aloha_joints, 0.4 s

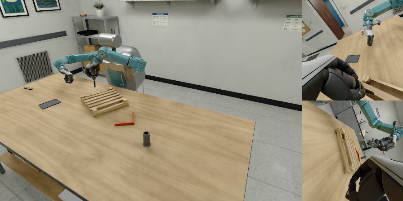R joints 95 67 -69 105 124 -55 -77, 563 -213 104, 39 27 -88, -15 96 23, 0, tips 17 41 104, 19 52 109, 7 45 65. L joints 125 42 -76 94 113 -75 3, 554 109 242, -13 -10 -99, -55 84 -2, 25, tips 19 -26 124, 23 -66 124, 6 -68 123. Torso joints 110. Base. Camera 1487 1180 761, -75 -45 -49, -50 87 -2
[2.182, 0.732, -1.334, 1.642, 1.965, -1.303, 0.054, 0.26, 0.019, -0.026, 0.124, 0.023, -0.066, 0.124, 0.006, -0.068, 0.123, 1.655, 1.176, -1.209, 1.839, 2.171, -0.968, -1.349, 0.00, 0.017, 0.041, 0.104, 0.019, 0.052, 0.109, 0.007, 0.045, 0.065, 0.110, 0.000, 0.000, 0.000]

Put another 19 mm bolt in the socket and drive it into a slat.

[2.179, 0.860, -1.313, 1.735, 1.908, -1.347, -0.073, 0.11, 0.020, -0.059, 0.111, 0.022, -0.053, 0.119, 0.006, -0.054, 0.118, 1.705, 1.130, -1.318, 1.746, 2.019, -0.736, -0.911, 0.00, 0.018, 0.043, 0.104, 0.020, 0.048, 0.106, 0.007, 0.045, 0.065, 0.110, 0.000, 0.000, 0.000]
